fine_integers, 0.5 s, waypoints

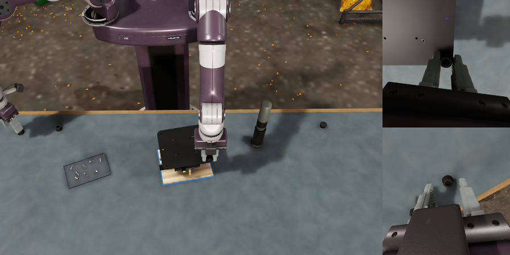R 353 -526 58, 0 0 -100, -51 -86 0, 46. L 541 181 126, -1 1 -100, 1 100 1, 23. Base. Camera 1145 117 1101, -59 1 -81, 2 100 -1
35294,-52562,5815,-30290,8276,-32,4581,54056,18052,12644,-139,-31324,-133,2305,0,0,0

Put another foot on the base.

34301,-52144,3415,-30289,8278,-32,3581,54056,18052,12644,-138,-31324,-133,3605,-3,7,0
